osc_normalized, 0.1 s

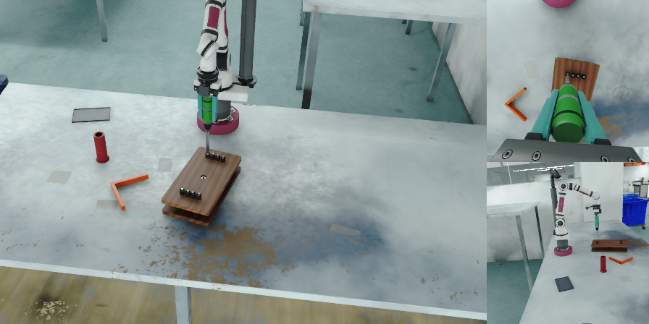R 319 9 241, 1 0 -100, 17 99 0, 34. Camera 1758 244 1191, -79 -6 -62, -11 99 4

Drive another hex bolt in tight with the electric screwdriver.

[-0.001, 0.006, -0.006, 0.000, 0.000, 0.000, 1.00]
